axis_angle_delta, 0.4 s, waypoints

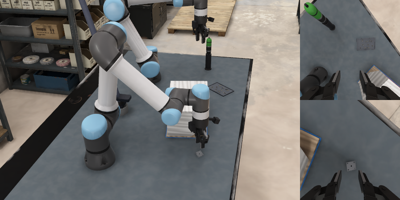R 520 -266 77, 0 0 -100, 60 -80 0, 40. L 399 402 319, 0 1 -100, 76 -65 0, 46. Camera 736 -1582 1143, -28 80 -53, 95 29 -6

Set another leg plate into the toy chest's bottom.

right position: -0.5 0.2 -0.8; rotation: -0.02 0.01 1.00 25.4
left position: 0.0 0.0 0.0
